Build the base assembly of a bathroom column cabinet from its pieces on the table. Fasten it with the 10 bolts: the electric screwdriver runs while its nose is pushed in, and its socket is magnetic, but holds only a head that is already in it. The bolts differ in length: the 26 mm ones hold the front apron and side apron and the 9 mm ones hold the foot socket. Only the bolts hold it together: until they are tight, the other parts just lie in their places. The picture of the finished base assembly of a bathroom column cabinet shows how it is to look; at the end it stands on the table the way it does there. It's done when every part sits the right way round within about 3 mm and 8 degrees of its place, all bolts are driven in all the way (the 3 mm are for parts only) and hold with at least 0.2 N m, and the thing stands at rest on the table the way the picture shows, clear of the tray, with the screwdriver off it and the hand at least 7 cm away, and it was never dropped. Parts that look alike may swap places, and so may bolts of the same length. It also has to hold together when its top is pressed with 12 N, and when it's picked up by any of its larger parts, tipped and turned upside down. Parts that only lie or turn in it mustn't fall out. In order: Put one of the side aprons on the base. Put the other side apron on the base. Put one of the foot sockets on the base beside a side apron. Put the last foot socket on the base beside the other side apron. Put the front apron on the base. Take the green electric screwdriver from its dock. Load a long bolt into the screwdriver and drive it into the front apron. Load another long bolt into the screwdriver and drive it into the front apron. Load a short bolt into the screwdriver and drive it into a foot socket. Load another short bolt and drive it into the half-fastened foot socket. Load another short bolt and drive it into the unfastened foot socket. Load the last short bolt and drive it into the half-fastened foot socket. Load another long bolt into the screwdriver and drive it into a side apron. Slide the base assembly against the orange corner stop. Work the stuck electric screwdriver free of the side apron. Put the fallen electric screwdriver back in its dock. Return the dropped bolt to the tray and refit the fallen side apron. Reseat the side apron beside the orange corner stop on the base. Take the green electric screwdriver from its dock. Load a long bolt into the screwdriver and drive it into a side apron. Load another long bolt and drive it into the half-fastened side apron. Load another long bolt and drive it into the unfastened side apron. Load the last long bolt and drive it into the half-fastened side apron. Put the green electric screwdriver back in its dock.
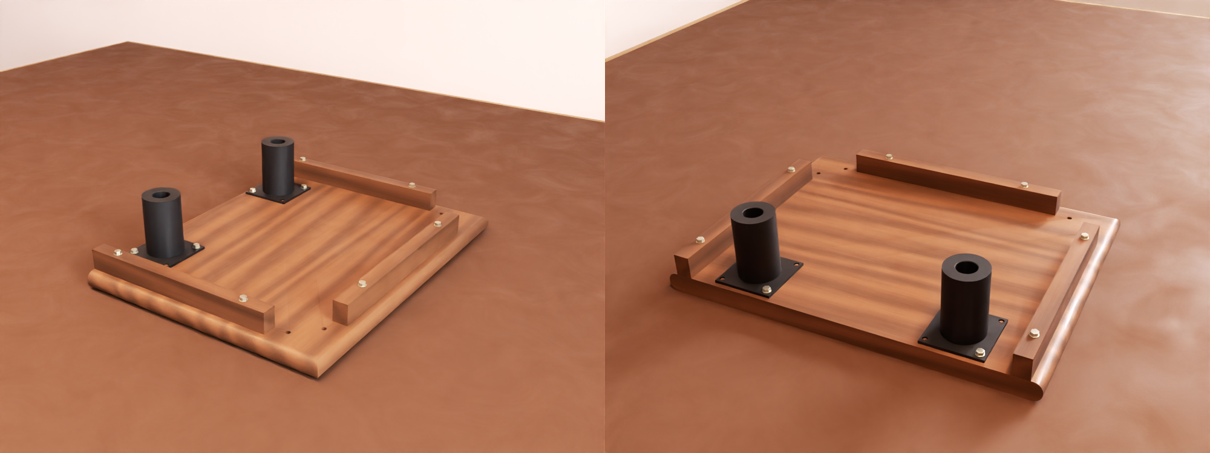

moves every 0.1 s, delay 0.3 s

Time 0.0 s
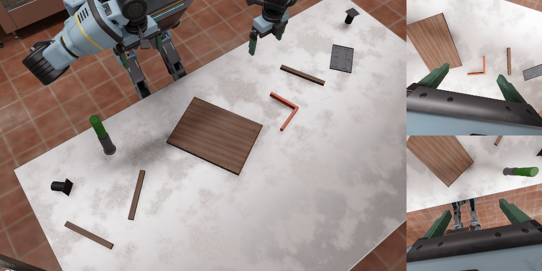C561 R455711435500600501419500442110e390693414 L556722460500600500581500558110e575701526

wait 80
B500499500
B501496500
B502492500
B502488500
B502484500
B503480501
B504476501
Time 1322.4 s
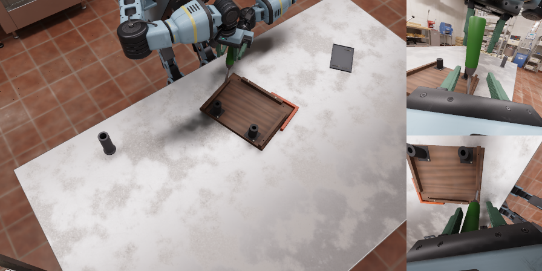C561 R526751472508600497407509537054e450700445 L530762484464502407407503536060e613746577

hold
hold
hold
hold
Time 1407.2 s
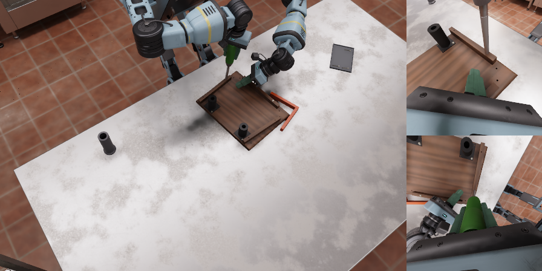C561 R530756478495600503407494536033e461701447 L539794471423563488512533594000e599743551

R499500502496500500500
R499501503495500500500
R497501504495500498500
R496501503495500497500
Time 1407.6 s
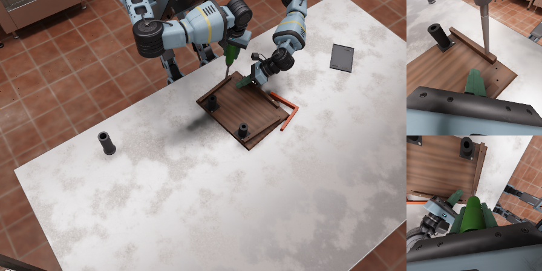C561 R530755478495600502407494536033e461701447 L539794471424563488512533594000e599743551

R495500503495500496500
R494501501496500495500
R493501499497499495500
R494501497498500495500
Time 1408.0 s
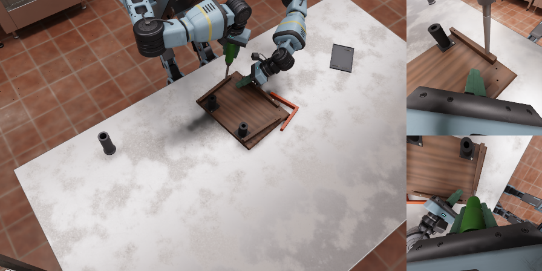C561 R529755480497600499407497537033e460700447 L539794471423563488512533594000e599742551

R494501495500500495500
R495500493502500495500
R496500491503501496500
R497500492503501496500
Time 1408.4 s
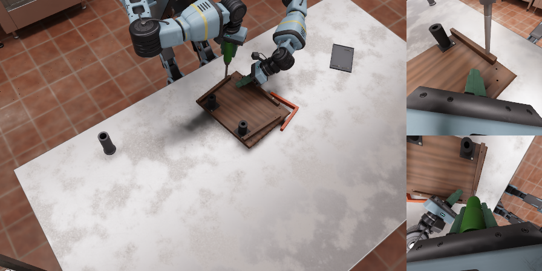C561 R527755480501600498407501536033e457701446 L539793472423562488512533594000e599742551

R498500492503501497500
R499500493503501498500
R499499493502501498500
R500499494501501499500
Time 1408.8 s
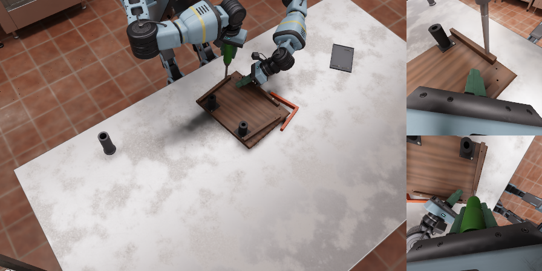C561 R527755478500600503407499536033e456702446 L539793472423562488512533594000e599743551

R501500496500501500500
R501500498498500500500
R502500500497500501500
R502500501496501501500
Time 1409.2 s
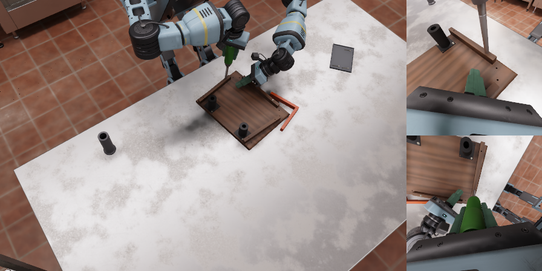C561 R529755477496600506407494536033e459702446 L539794472423563488512533594000e599743551

R501500503495500500500e506491503
R500500503495500500500
R498500504494500498500
R497501504494500497500
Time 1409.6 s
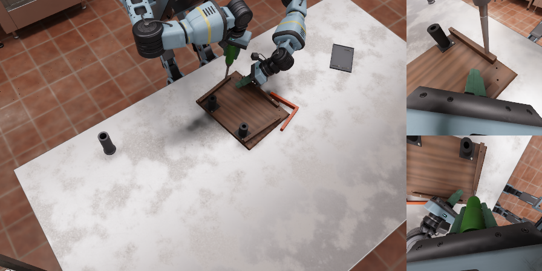C561 R529755478495600502407494537033e461701447 L539794472423563488512533594000e599743551

R495501503495499496500
R494501502496499495500
R494501500497500494500
R494501498498500494500
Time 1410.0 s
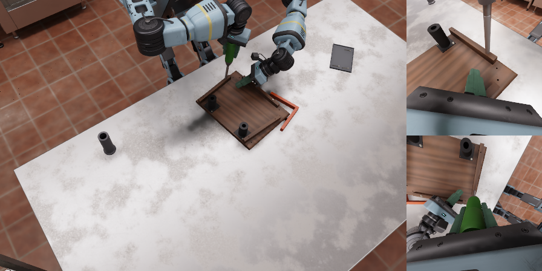C561 R529755480496600499407497537033e461699447 L539794472423563488512533594000e599743551

R495500496500500495500
R496500493502500495500
R496500492502500496500
R497500492503501496500
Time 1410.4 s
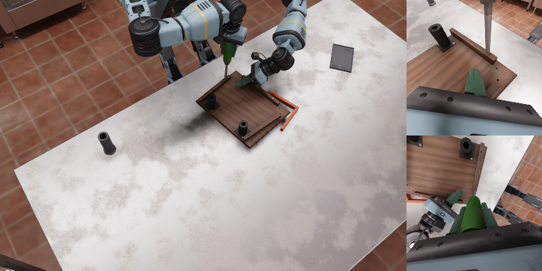C561 R527755480501600498407501536033e457700446 L538793472423562488512533594000e599743551

R498501492503501497500
R500501492503501498500
R501501494502501499500
R502502495501501500500
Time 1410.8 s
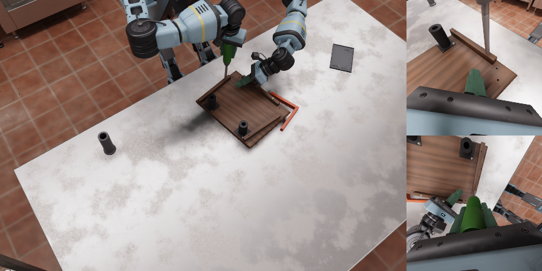C561 R527755478500600503407499536033e456701446 L538793472423562488512533594000e599743551

R502501497499500500500
R502501499497500501500
R503501499497500502500
R502502499497500501500
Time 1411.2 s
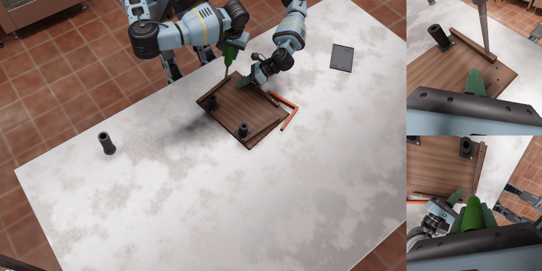C561 R528755477497600506407495536033e458702446 L539794471423563488512533594000e599743551

R501501499497500500500
hold
hold
hold
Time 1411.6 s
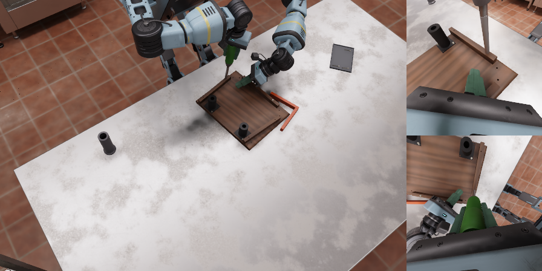C561 R529755478495600504407494536033e461701447 L539794471423563488512533594000e599743551

hold
hold
R500502497
hold
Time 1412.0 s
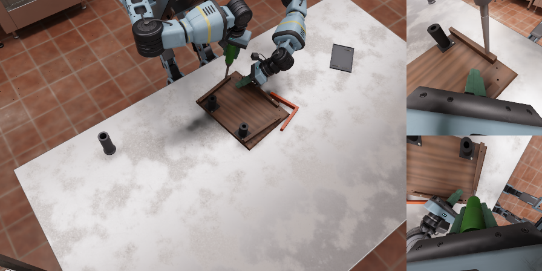C561 R529755478495600503407494536032e461701447 L539794471424563488512533594000e599743551

hold
hold
hold
hold
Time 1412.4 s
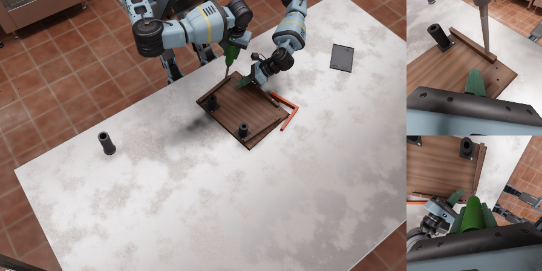C561 R529755478495600503407494536033e461701447 L539794471423563488512533594000e599743551

R500502498
hold
hold
hold
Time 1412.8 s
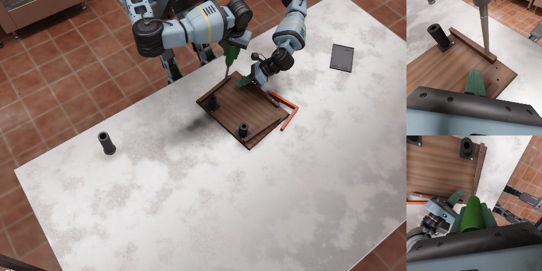C561 R529755478495600503407494536033e461701447 L539794471424563488512533594000e599743551

hold
hold
hold
hold
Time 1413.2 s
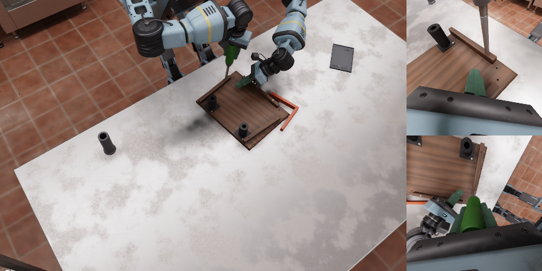C561 R529755478495600503407494536032e461701447 L539794471423563488512533594000e599743551

hold
hold
hold
hold
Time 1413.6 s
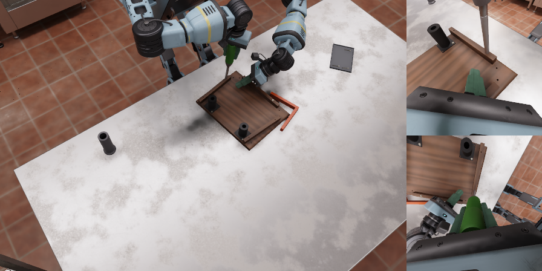C561 R529755478495600503407494536033e461701447 L539794471423563488512533594000e599743551

hold
hold
R501503498
R501502498
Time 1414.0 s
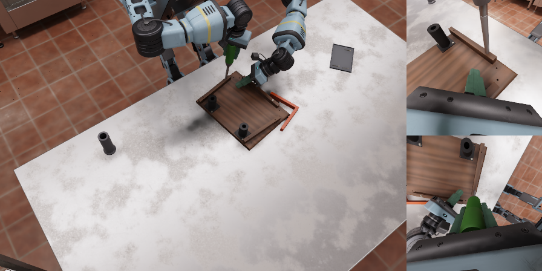C561 R529755478495600503407494536033e460701447 L539794471424563488512533594000e599743551

hold
hold
hold
hold
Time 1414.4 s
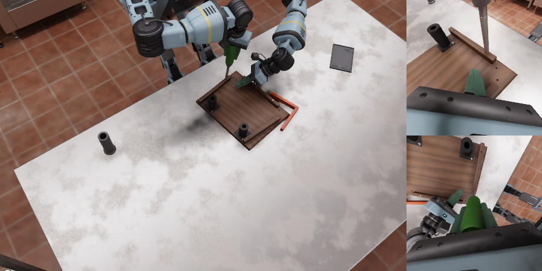C561 R529755478495600503407494536033e461701447 L539794472423563488512533594000e599743551

hold
hold
hold
hold
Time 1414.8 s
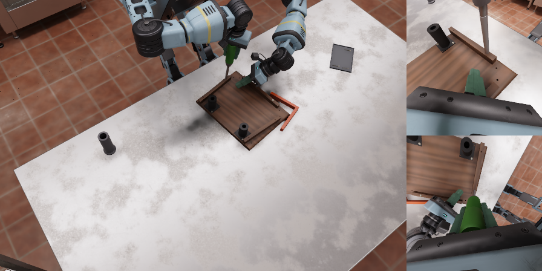C561 R529755478495600503407494536033e461701447 L539794472424563488512533594000e599743551

hold
hold
hold
hold
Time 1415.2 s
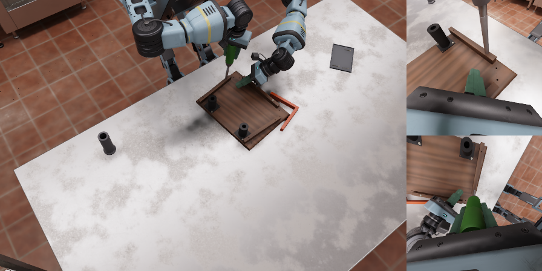C561 R529755478495600503407494536033e461701447 L539794472424563488512533594000e599743551

hold
R500503497
R500502497
hold
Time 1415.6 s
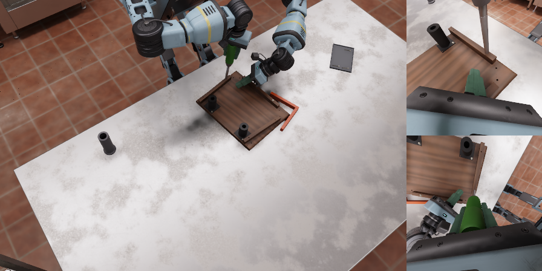C561 R529755478495600503407494536033e460701447 L539794472424563488512533594000e599743551

hold
hold
hold
hold
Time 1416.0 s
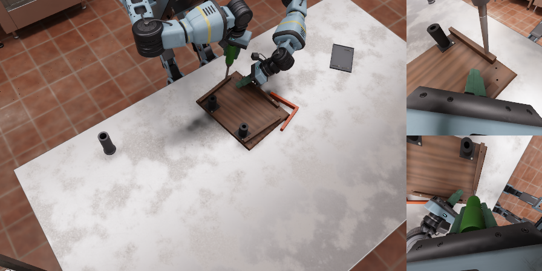C561 R530755478495600504407494536033e461701447 L539794472423563488512533594000e599743551

hold
hold
hold
R500503498
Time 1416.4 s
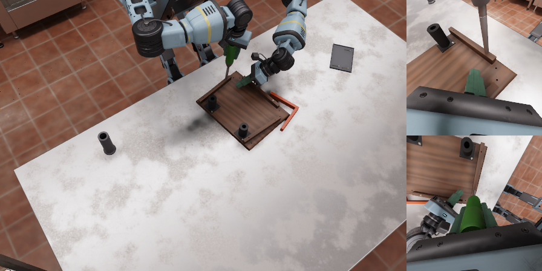C561 R529755478495600503407494536032e461701447 L539794472424563488512533594000e599743551

R500502498
hold
hold
hold
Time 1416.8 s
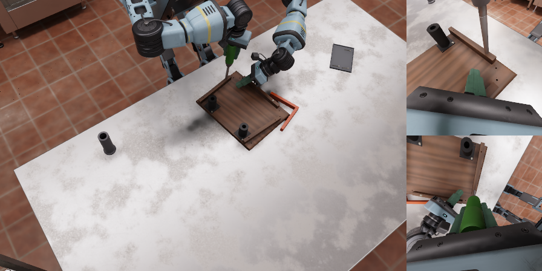C561 R529755478495600503407494536033e460701447 L539794472424564488512533594000e599743551

R500502498
hold
hold
hold
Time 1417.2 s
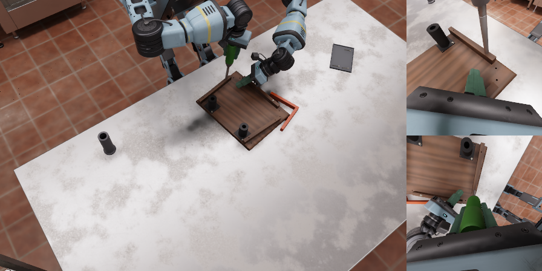C561 R530755478495600504407494536033e461701447 L539794472424563488512533594000e599743551

hold
hold
hold
hold
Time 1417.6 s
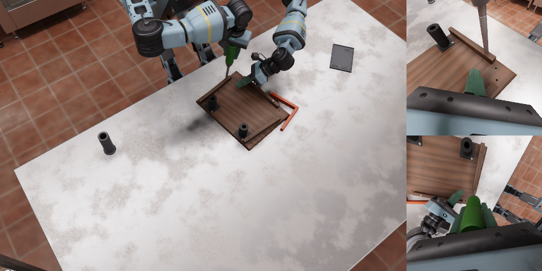C561 R530755478495600504407494536033e461701447 L539794472424563488512533594000e599743551

hold
hold
hold
hold
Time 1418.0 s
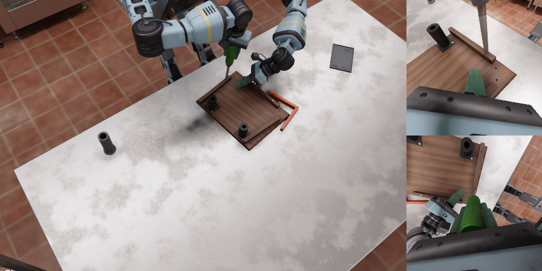C561 R530755478495600504407494536033e461701447 L539794472424563488512533594000e599743551

hold
hold
hold
hold
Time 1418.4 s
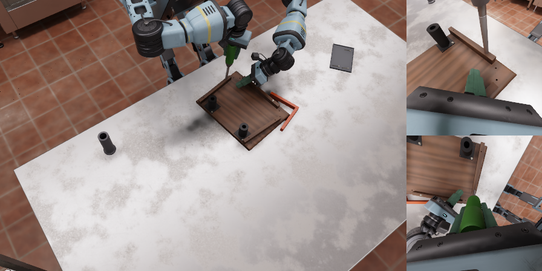C561 R529755478495600503407494536033e460701447 L539794472424564488512533594000e599743551

hold
hold
hold
hold
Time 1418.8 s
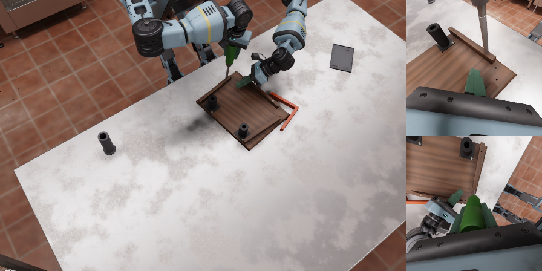C561 R530755478495600504407494536033e461701447 L539794472424564488512533594000e599743551

hold
hold
hold
R500503498
